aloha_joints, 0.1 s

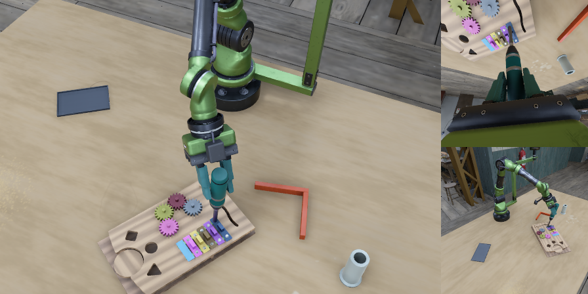R joints 9 15 27 105 0 42 -48, 449 166 195, 35 33 -88, -71 70 -2, 36. Camera 936 397 993, -57 -26 -78, -42 91 0
[0.165, 0.262, 0.477, 1.838, -0.008, 0.732, -0.839, 0.39]

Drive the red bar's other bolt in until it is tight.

[0.244, 0.309, 0.537, 1.788, 0.027, 0.829, -1.082, 0.00]
